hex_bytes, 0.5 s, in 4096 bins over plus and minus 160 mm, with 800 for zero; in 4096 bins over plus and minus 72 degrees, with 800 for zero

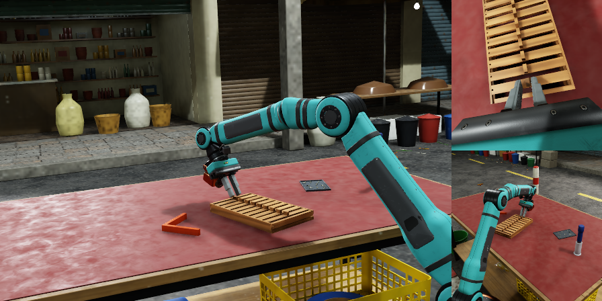R 7 478 1730, 36 82 -45, -78 0 -62, 20. Base. Camera 532, -1 19 98, 100 5 0

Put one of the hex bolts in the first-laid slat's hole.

8E03A572480071E801756800800800
